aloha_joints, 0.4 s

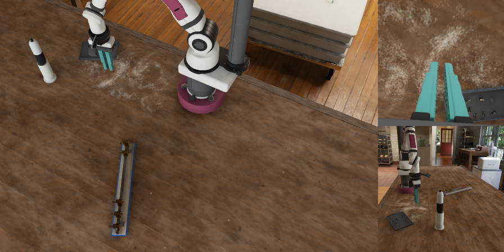R joints 76 32 117 -8 35 78, 86 -340 818, 1 1 -100, 26 -97 -1, 10. Camera 763 382 1848, -48 -27 -84, -49 87 -1
[1.332, 0.564, 2.050, -0.133, 0.617, 1.369, 0.12]

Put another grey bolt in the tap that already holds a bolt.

[1.538, 0.681, 1.833, -0.187, 0.733, 1.462, 0.12]
